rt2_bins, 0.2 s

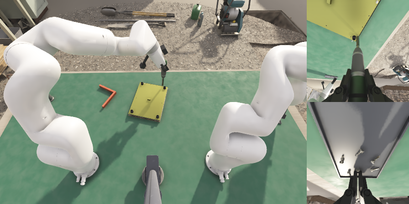R 391 -734 32, 36 -8 -93, 22 98 0, 3. L 533 -71 208, 11 -44 -89, 97 24 0, 29. Camera -90 -1 795, 55 -1 -84, -2 -100 0

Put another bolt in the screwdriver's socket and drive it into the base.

0 128 128 128 128 128 128 247 128 128 126 128 128 128 254
